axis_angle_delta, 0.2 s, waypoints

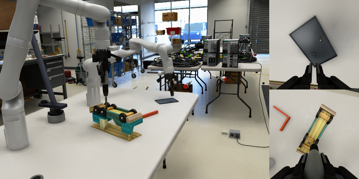R 369 -24 282, -1 0 -100, 17 -99 0, 35. L 562 568 70, 14 2 -99, -13 99 0, 10. Camera 990 -1062 509, -39 89 -24, 92 39 -4

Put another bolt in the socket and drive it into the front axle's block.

right position: 0.0 -0.1 0.1; rotation: 0.60 -0.79 -0.14 0.1; gripper: 2.5
